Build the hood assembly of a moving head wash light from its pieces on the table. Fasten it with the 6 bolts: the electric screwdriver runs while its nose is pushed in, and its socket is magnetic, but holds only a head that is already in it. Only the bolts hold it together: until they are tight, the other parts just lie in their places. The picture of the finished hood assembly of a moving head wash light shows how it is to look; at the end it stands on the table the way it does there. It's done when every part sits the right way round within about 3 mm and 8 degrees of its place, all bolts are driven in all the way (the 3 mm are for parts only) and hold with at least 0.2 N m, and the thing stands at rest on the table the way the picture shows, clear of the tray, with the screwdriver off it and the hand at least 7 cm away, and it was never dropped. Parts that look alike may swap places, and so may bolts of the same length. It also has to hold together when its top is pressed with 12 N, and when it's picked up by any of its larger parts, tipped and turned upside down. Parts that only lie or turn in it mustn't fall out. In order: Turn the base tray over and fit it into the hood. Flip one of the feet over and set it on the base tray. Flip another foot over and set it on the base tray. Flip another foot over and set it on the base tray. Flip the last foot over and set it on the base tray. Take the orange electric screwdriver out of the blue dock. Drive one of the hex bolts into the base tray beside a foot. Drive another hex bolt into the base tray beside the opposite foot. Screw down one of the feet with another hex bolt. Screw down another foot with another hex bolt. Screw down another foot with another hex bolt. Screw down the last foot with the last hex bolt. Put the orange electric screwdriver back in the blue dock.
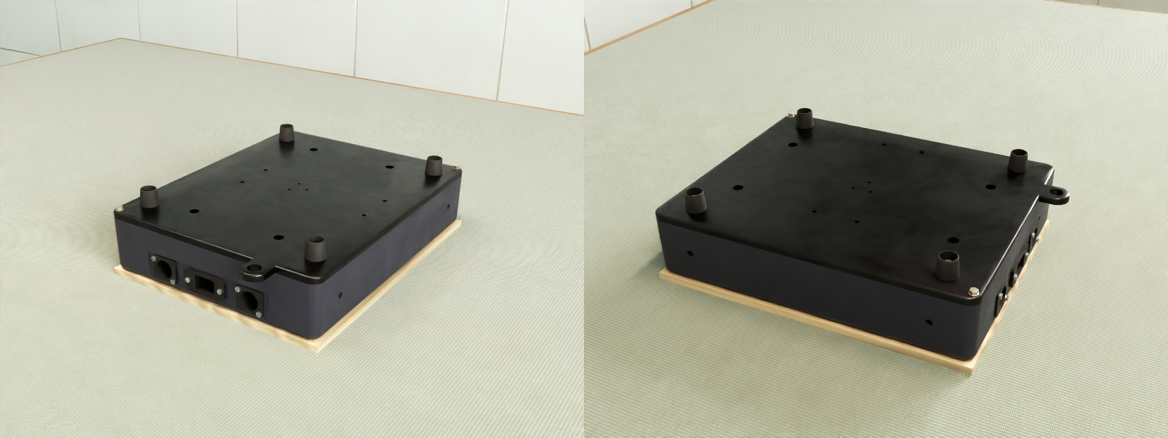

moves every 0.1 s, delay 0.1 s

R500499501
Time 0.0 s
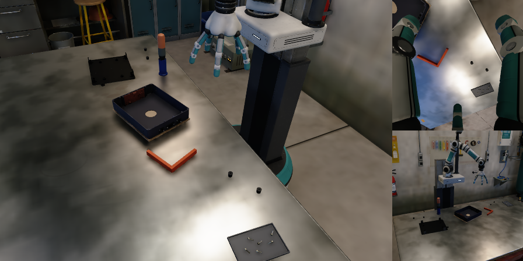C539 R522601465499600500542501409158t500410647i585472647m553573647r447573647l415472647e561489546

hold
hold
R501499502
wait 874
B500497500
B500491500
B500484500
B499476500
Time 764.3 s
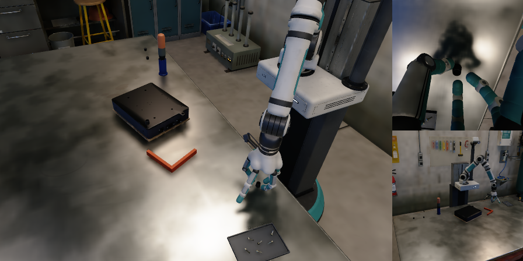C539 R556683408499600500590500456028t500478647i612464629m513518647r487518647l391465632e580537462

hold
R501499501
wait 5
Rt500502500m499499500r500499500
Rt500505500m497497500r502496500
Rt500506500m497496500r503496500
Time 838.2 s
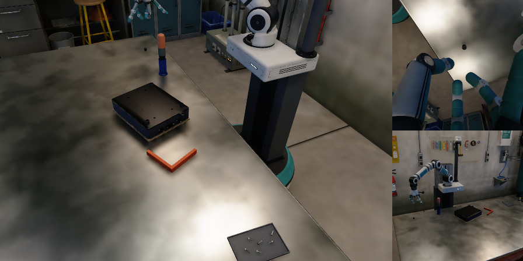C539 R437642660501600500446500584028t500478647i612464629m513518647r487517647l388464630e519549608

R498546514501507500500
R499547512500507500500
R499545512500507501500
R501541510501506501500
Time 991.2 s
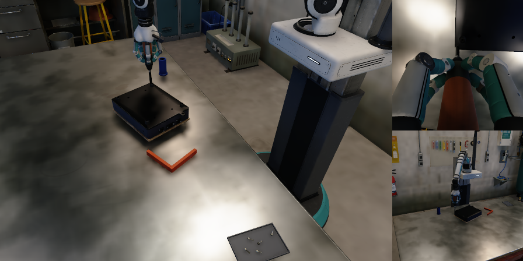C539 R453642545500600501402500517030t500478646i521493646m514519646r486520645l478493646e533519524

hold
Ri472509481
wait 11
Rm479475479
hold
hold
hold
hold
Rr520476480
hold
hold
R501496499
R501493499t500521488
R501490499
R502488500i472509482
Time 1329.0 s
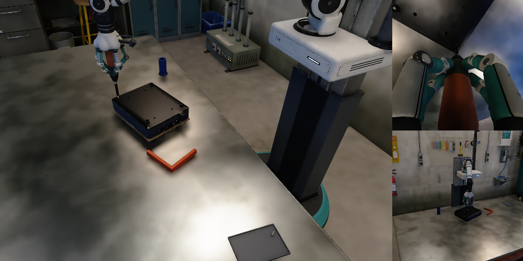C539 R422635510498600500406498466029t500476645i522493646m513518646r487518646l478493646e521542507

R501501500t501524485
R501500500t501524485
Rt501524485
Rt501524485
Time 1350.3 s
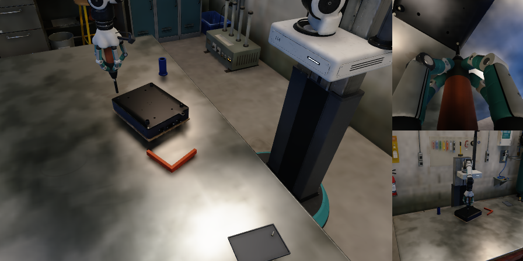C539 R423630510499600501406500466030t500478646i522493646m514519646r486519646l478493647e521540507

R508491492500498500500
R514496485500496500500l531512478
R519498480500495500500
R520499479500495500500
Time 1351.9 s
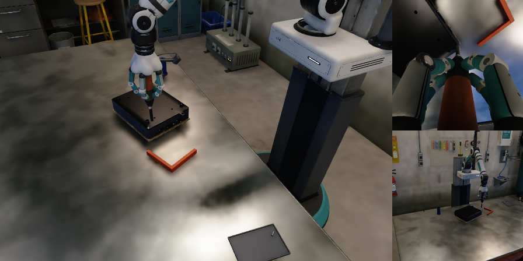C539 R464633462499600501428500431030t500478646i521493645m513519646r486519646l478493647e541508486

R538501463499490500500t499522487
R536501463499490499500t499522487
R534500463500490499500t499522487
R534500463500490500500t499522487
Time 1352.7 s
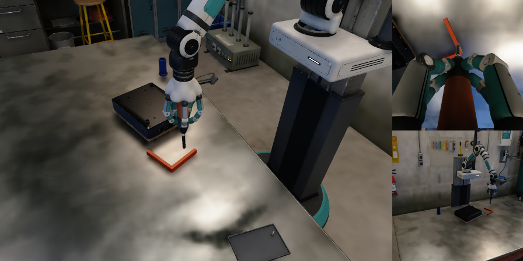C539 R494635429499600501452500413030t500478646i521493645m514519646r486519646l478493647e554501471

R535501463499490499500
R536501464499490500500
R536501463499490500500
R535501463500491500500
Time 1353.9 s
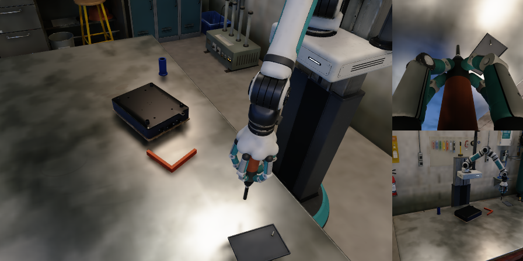C539 R540640380499600501493501400030t500478646i521493645m513519646r486520646l478493646e574506446

R535503460499490499500t499521488l531514477
R535506462499490499500t499521488
R527515471499491500500t499521488
R518524482500492500500t499521488
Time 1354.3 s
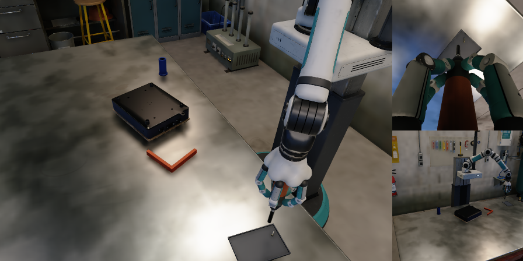C539 R556645362499600500510500400030t500478646i521493645m514519646r486520646l478493646e582515435

R508523493500495500500t499521488
R502515500t499521488
R500505502t499521488
Rt499521488
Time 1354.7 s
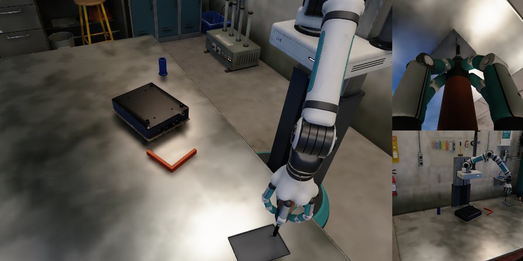C539 R558653360499600501514501401030t500478646i521493645m514519646r486520646l478493646e582520431

R500497501499500500500t499521488i473509481r518471479
Rt499521488
Rt499521488
Rt499521488
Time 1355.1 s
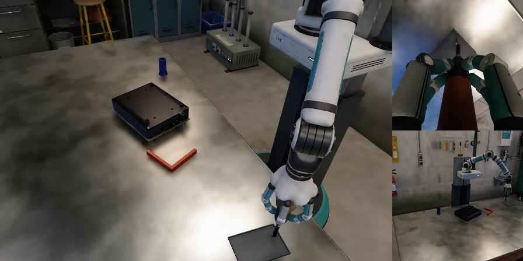C539 R557653360499600500514500401030t500478646i521493645m514519646r486520646l478493646e582520431

Rt499521488
Rt499521488
Rt499521488
Rt499521488
Rt499521488i473509482
Rt499521488
Rt499521488
Rt499521488
Rt499521488
Rt499521488
Rt499521488
Rt499521488
Rt499521488
Rt499521488
Rt499521488i474509482
Rt499521488
Rt499521488
Rt499521488
Rt499521488
Rt499521488
Rt499521488
Rt499521488
Rt499521488
Rt499521488
Rt499521489i474509483
Rt499521488
Rt499521488
Rt499521488
Rt499521488
Rt499521488l531515476
Rt499521488
Rt499521488l531514477
Rt498521488
Rt498521488
Rt498521488
Rt498521488
Rt498520488i475509483
Rt498520488
Rt498520488r518471478
Rt498520488l532514476
Rt498520488
Rt498520489
Rt498520489l531514477
Rt498520489
Rt498520489
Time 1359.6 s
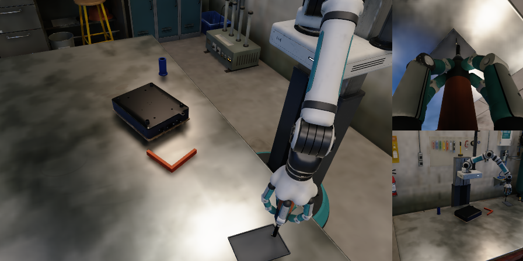C539 R557653360499600500514500401030t500478646i521493645m514519646r486520646l478493646e582520431

Rt498520488l532514476
Rt498520488
Rt498520489i475509484
Rt498520489l531514477
Rt498520489
Rt498520489l532514476
Rt498520489
Rt498520489
Rt498520489l531514477
Rt498520489
R501498503t498520489l532515476
R501500506t498520489
R501501507t498520489
R500501505t498520489i476509484l531514477
R500501502t498520489
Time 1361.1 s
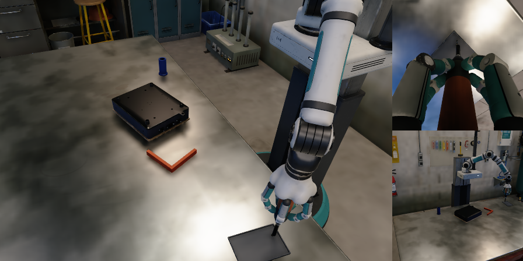C539 R558654361500600500514500401030t500478646i521493645m514519646r486520646l478494646e582520432

R501502501t498520489l532514476
R501501501t498520489
Rt498520489
Rt498520489
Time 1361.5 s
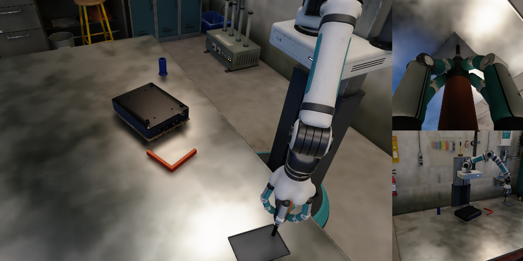C539 R558655361499600500514500401030t500478646i521493645m514519646r486520646l478493646e581520431

Rt498520489
Rt498520489
Rt498520489
Rt498520489
Rt498520489
Rt498520489
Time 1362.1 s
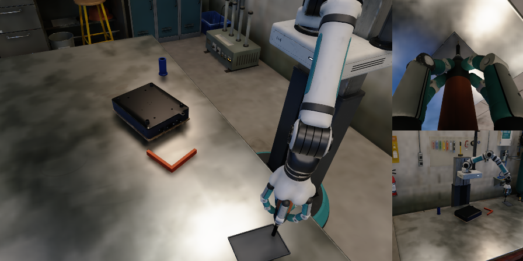C539 R558655361499600500514500401030t500478646i521493645m514519646r486520646l478493646e581521431

Rt498520489i476509485
Rt498520489
Rt498520489
Rt498520489r517470478
Rt498520489
Rt498520489l531515477
Rt498520489
Rt498520489
Rt498520489
Rt498520489
Rt498520489i477509485
Rt498520489
Rt498520489m480475480l531514476
Rt498520489
Rt498520489
Rt498520489
Rt498520489
Rt498519489l531515477
Rt498519489
Rt498519489
Rt498519489
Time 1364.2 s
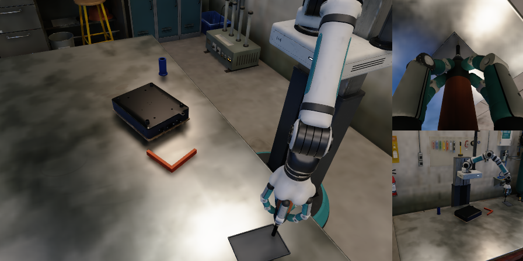C539 R558655361500600500514500401030t500478646i521494645m514519646r486520646l478494646e581521431

Rt498519489
Rt498519489
Rt498519489
Rt498519489
Rt498519489
Rt498519489
Rt498519489r518470477
Rt498519489
Rt498519489
Rt498519489
Rt498519489
Rt498519489i477509486
Rt498519489
Rt498519489
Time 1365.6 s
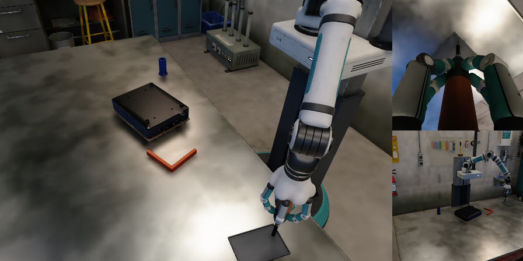C539 R558655361500600500514500401030t500478646i521494645m514519646r486520646l478494646e581521431

Rt498519489
Rt498519489
Rt498519489
Rt498519489
Rt498519489
R501498502500501500500t498519490
R500499502500512500500t498519490
R500499502500524500500t498519489
R500499503500534500500t498519489m480476480
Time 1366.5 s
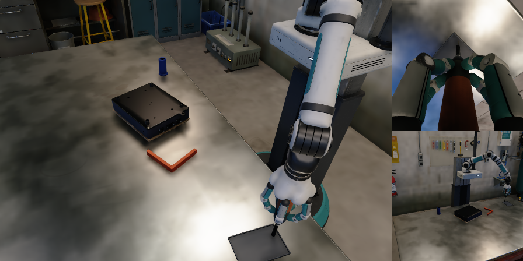C539 R557655362500600500502500400030t500478646i522493645m514519646r486520646l478494646e581521431

R500498503500539500500t498519489i478509486
R500498503500541500500t498519490
R500498503500542500500t498519490
R500498503499542500500t498519490
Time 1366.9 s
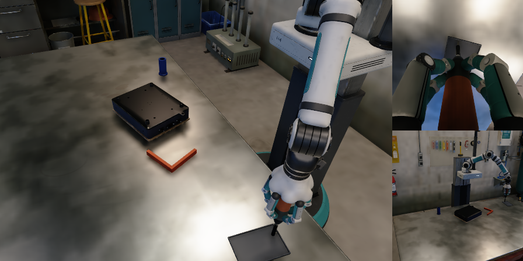C539 R557655362500600500455500411030t500478646i522493645m514519646r486520646l478494646e581520431

R500498503499542501500t498519489
R501498504500542500500t498519489
R502498503500542500500t498519489
R501498503500541500500t498519489
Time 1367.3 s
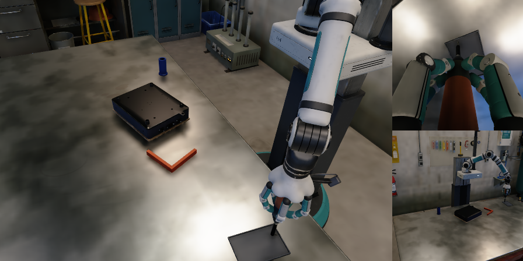C539 R557655363500600500408500461030t500478646i522493645m514519646r486520646l478494646e581519432

R502498502500540500500t498519489l531514477
R503498500500535500500t498519489
R505498496500526500500t498519489
R506498493500515500500t498519489
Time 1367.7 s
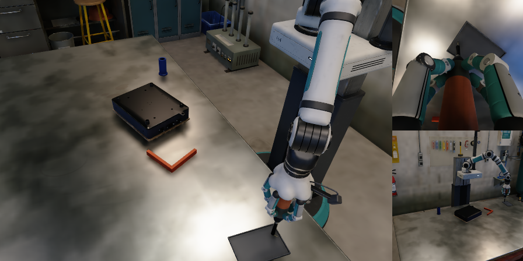C539 R558655363500600500400500510030t500478646i522493645m514519646r486520646l478493646e582519432

R507498490t498519489
R507498489t498519489
R507498489t498519489
R507498491t498519489
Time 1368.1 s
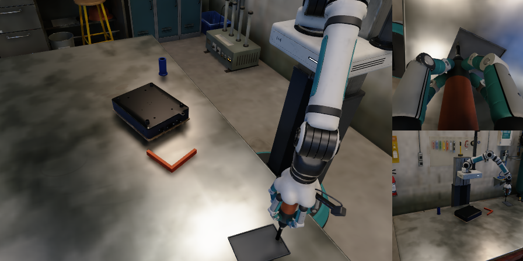C539 R561655359500600500403500523030t500478646i522493645m514519646r486520646l478493646e583522430

R506498492t498519489
R504498495t498519489
Rt498519489
Rt498519489
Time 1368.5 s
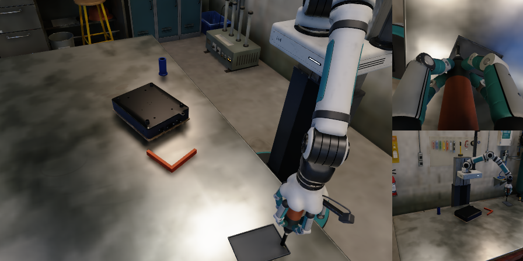C539 R563655355500600500403500523030t500478646i522493645m514519646r486520646l478493646e584524428

R500498501t498519489
Rt497519489
Rt497519489
Rt497519489
Rt497519489
Rt497519489
Rt497519489
Rt497519489m479476480
Rt497519489
Rt497519489
Rt497519489
Rt497519489
Rt497519490
Rt497519490
Rt497519489
Rt497519489
Rt497519489
Rt497519490l531515477
Rt497519490
Rt497519490
Rt497519489r517470477
Rt497519489
Rt497519490
Rt497519490
Rt497519490
Rt497519489
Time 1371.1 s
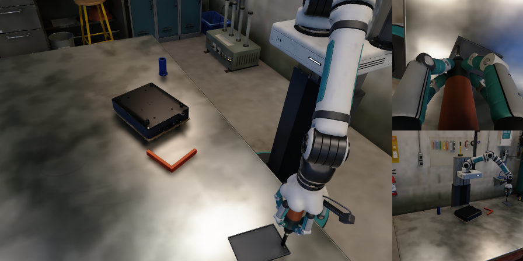C539 R563655355500600500403500522030t500478646i522494645m514519646r486519646l478493646e584524428

Rt497519489
Rt497519490
Rt497519490
Rt497519490
Rt497519490
Rt497519490
Rt497519489
R502498500t497519489
R504498498499499500500t497519490
R506498497t497519489
R506498498500499500500t497519490
R504498499t497519490m480476481
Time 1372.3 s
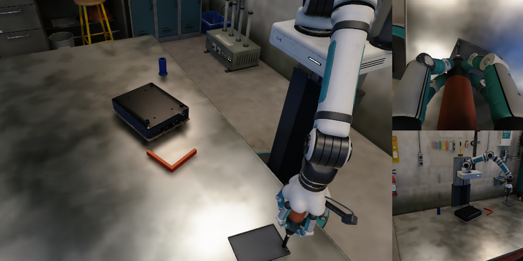C539 R564655354500600499402500522030t500478646i522494645m513519646r486519646l478493646e585524428

R503497499t497519490
R502495500t497519490
R502494501t497519490
R501492501t497519489
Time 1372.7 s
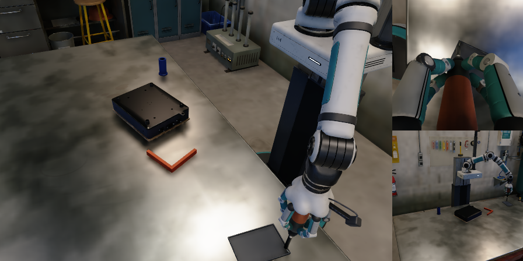C539 R565654353500600500402500521030t500478646i522494645m514519646r486519646l478493646e586524428

R500491501t497519489
R496493502499500497500t497519490
R492496503499500494500t497519490
R485497505498499490500t497519490i478508487
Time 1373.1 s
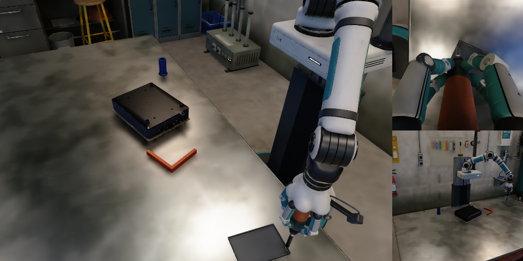C539 R565652353501600500402501521030t500478646i522494645m514519646r486519646l478493646e585523429

R481498508496499486500t497519489
R476501512493499482500t497519489
R473503515491499479500t497519489
R472506519488500479500t497519489
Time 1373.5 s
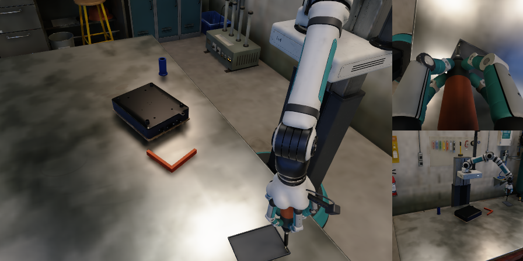C539 R556653357525597493405525519030t500478646i522493646m514519646r486519646l478493646e571526432

R474509522485501479500t497519489
R478511525482503481500t497519489
R481513526481504482500t497519489i478508486
R486515527480506485500t497519489
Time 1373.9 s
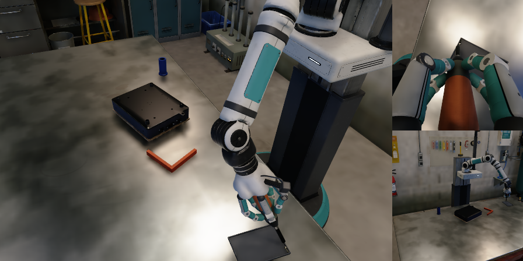C539 R547658365551582472417555511030t500478646i522493646m514519646r486519646l478494646e555533439

R490517527479508487500t497519490
R495517529478510490500t497519490
R499517529478511492500t497519490
R502516525481512496500t497519490
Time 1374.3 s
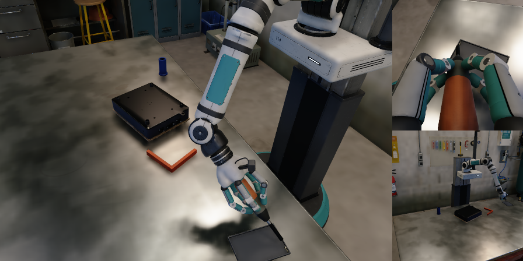C539 R543665375558558444430571501030t500478646i521494645m514519646r486519646l478494646e543541447

R505514520485512498500t497519490
R505512512490508500500t497519490
R504510506495504500500t497519490
Rt497519489m479476480
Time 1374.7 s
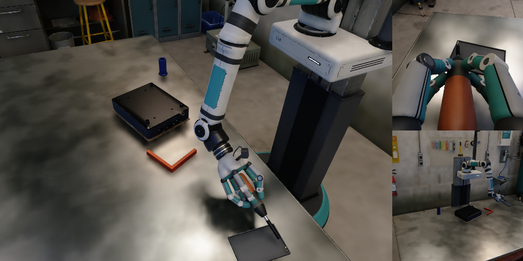C539 R545671381551544426432573496030t500478646i521494645m514519646r486519646l478494646e539547450

R501500502t497519489
Rt497519489
Rt497519490
Rt497519490
Rt497519490i479508487
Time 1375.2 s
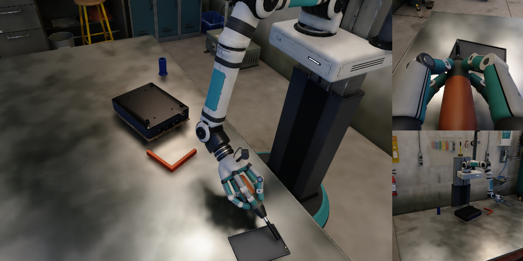C539 R545672381551543425432573496030t500478646i521494645m513520646r486519646l478494646e539548450

Rt497519489
Rt497519489
Rt497519489
Rt497519489
Rt497519489
Rt497519489
Rt497519489
Rt497519489
Rt497519489
Rt497519489
Rt497519489
Rt497519489
Rt497519489
Rt497519489
Rt497519489
Rt497519489i479507487l530516477
Rt497519489
Rt497519489
Rt497519489
Rt497519489
Rt497519489
Rt497519489
Rt497519489
Rt497519489
Rt497519489
Rt497519489
Rt497519489
Rt497519489
R501499500t497519489l531515477
R502500497t497519489
R504502494t497519489
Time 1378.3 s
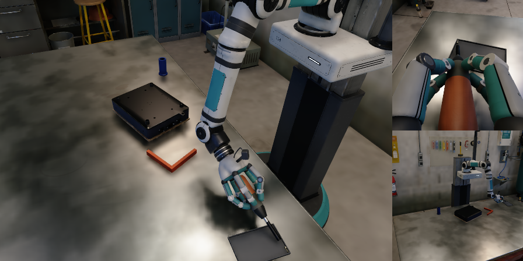C539 R545672381551543425432573496030t500478646i521494645m513520646r486520646l478494646e539548449

R504502494t497519489
R505502496t497519489r518471477
R505501497t497519489
R506501497t497519489
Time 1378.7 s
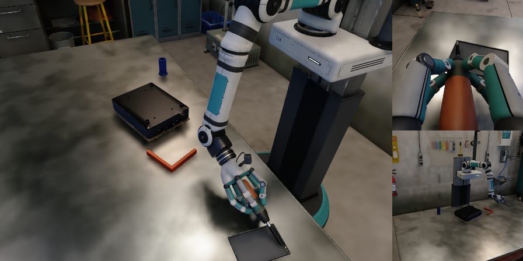C539 R547674378551543426432573496030t500478646i521494645m513520646r486520646l478494646e540550447

R505499498t497519490
R504499498t497519490
R502498498501501499500t497519490
R502499499504503494500t497519490
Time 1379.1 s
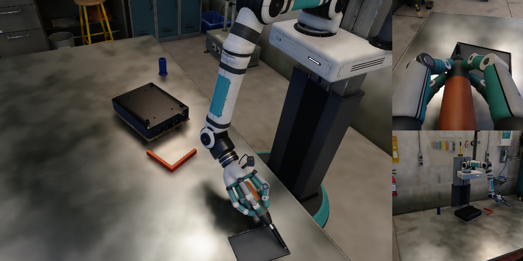C539 R548674377550543425432573497030t500479646i521494645m513520646r486520646l478494646e541550446

R502499499510508485500t497519490
R502500499514511478500t497519490i479507488
R501499499516513475500t497519490
R501499500515511478500t497519490
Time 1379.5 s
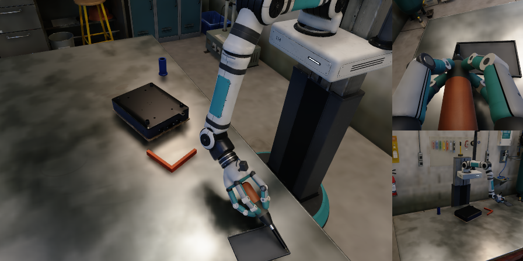C539 R548674376551543426456588520030t500479646i521494645m514520646r486520646l478494646e541551446

R501498500509507487500t497519490r517470477
R502499500501501499500t497519490
R502499500492494513500t497519490
R502499500486488522500t497519490
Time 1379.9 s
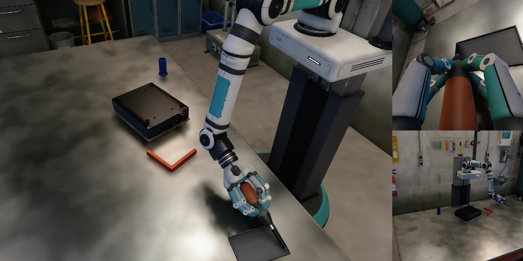C539 R549674376551543426460589523030t500479646i521494645m513520646r486520646l478494646e541551446

R502499500483486525500t497519490
R502499500483486526500t497519490
R503499501483486526500t497519490
R503499500483486526500t497519490
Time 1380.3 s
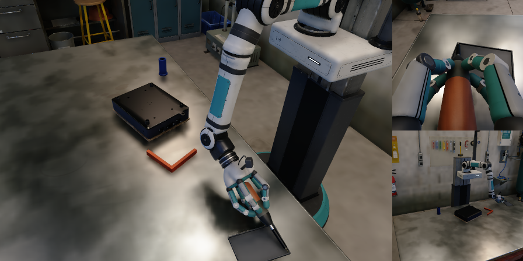C539 R549674376551543425429570492030t500479646i521494645m513520646r486520646l478494646e541550446

R502499500483487526500t497519490
R502499500484487525500t497519489
R502499500487489521500t497519489i480507488
R501498500491492515500t497519489
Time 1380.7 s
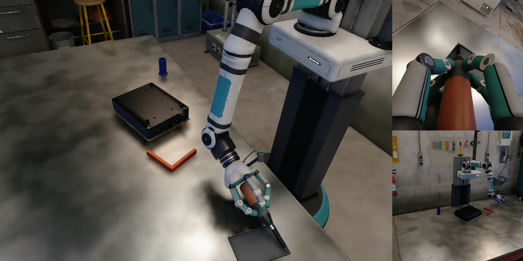C539 R549674376549542424414537465030t500478646i521494645m513520646r486520646l478494646e541550446

R501497501496496508500t497519490r518470477
R499496502499499502500t497519490
R498495503502501497500t497519489
R496494505505504492500t497519489
